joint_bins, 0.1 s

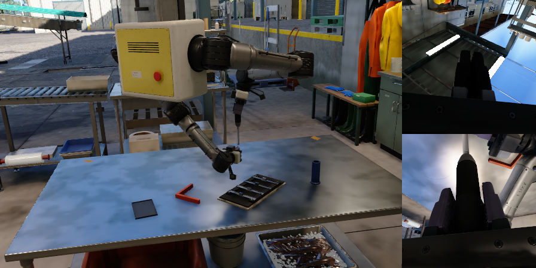R joints 77 31 -99 107 87 -69 130, 437 -57 364, -15 21 -97, -82 -57 0, 34. L joints 36 -7 -117 60 -35 -101 -54, 415 -62 163, 98 18 -5, -18 98 0, 3. Torso joints 582. Base. Camera -1052 -995 819, 75 59 -31, 60 -80 -5

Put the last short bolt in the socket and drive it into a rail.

128 130 129 131 129 128 126 1 128 134 130 140 132 127 124 25 128 128 128 128
